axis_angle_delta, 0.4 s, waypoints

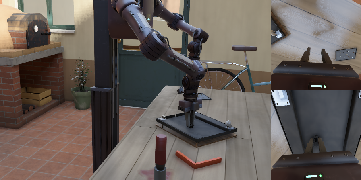R 390 -156 806, 4 1 -100, 68 74 4, 16. L 353 240 920, 0 0 -100, -26 97 0, 38. Base. Camera 531 -1649 1367, -26 93 -26, 96 28 1

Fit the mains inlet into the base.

right position: 0.1 0.0 -0.2; rotation: -0.29 0.96 -0.01 0.8; gripper: 0.0
left position: 0.0 0.0 0.0
base: 0.0 0.0 0.0
